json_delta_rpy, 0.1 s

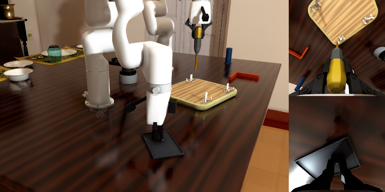R 426 -495 28, 0 0 -100, -27 96 0, 11. L 341 113 269, 1 0 -100, -81 -58 -1, 31. Camera 766 -1201 454, -45 82 -35, 88 48 0

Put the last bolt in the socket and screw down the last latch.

{"right": {"position": {"x": -0.1, "y": 0.1, "z": 1.9}, "grip": 0.23}, "left": {"grip": 0.00}}
